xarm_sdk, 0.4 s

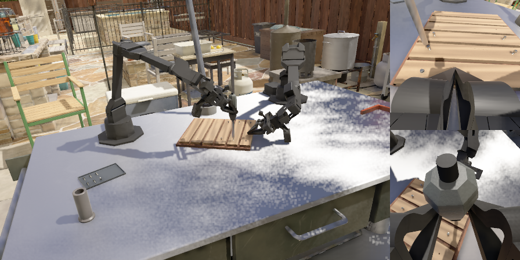R 403 -49 151, 11 69 -71, 99 -15 1, 31. L 394 31 32, -49 -66 -57, -80 60 0, 0. Camera 1384 -551 574, -86 29 -41, 35 93 -8
right.set_servo_cartesian([402.7, -49.4, 151.2, 179.4, -44.6, 81.9])
right.set_gripper_position(395)
left.set_servo_cartesian([394.4, 30.7, 31.5, -179.6, -55.1, -127.4])
left.set_gripper_position(0)

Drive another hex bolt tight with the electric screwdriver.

right.set_servo_cartesian([403.4, -47.1, 158.2, 179.9, -44.7, 81.4])
right.set_gripper_position(342)
left.set_servo_cartesian([394.4, 30.7, 31.7, -179.6, -55.0, -127.4])
